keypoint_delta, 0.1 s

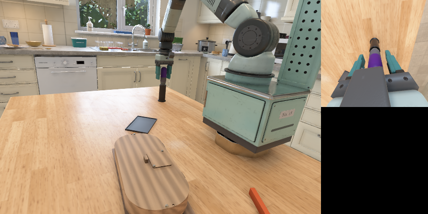R 31 224 1111, 0 100 1, 84 0 54, 62. Camera 370, 2 35 94, 100 -7 0

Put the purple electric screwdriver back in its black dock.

R501500500496500497504500502
